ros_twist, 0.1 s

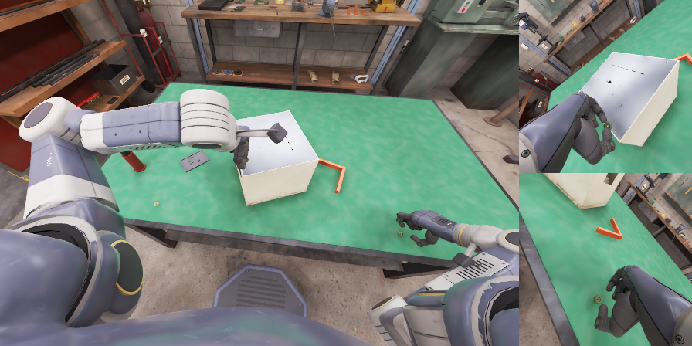R 338 -456 783, 0 0 -100, 87 50 1, 15, tips 17 26 106, 17 68 107, 6 44 74, -10 40 66, -21 39 60. L 401 88 1003, -3 -4 -100, -100 -2 3, 4, tips 18 -32 106, 18 -58 108, 7 -43 69, -10 -41 62, -21 -39 56. Base. Camera 104 9 1370, 57 7 -82, 13 -99 0

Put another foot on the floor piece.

right_twist: {linear: {x: 0.000, y: 0.000, z: 0.000}, angular: {x: 0.00, y: 0.00, z: 0.00}}
right_gripper: {position: 0.015}
right_thumb: {thumb_x: 0.000, thumb_y: 0.000, thumb_z: 0.000}
right_index: {index_x: 0.000, index_y: 0.000, index_z: 0.000}
right_middle: {middle_x: 0.000, middle_y: 0.000, middle_z: 0.000}
right_ring: {ring_x: 0.000, ring_y: 0.000, ring_z: 0.000}
right_little: {little_x: 0.000, little_y: 0.000, little_z: 0.000}
left_twist: {linear: {x: -0.007, y: 0.016, z: -0.049}, angular: {x: 0.08, y: -0.04, z: -0.07}}
left_gripper: {position: 0.002}
left_thumb: {thumb_x: 0.000, thumb_y: 0.000, thumb_z: 0.000}
left_index: {index_x: 0.000, index_y: 0.000, index_z: 0.000}
left_middle: {middle_x: 0.000, middle_y: 0.000, middle_z: 0.000}
left_ring: {ring_x: 0.000, ring_y: 0.000, ring_z: 0.000}
left_little: {little_x: 0.000, little_y: 0.000, little_z: 0.000}
cmd_vel: {linear: {x: 0.000, y: 0.000}, angular: {z: 0.00}}
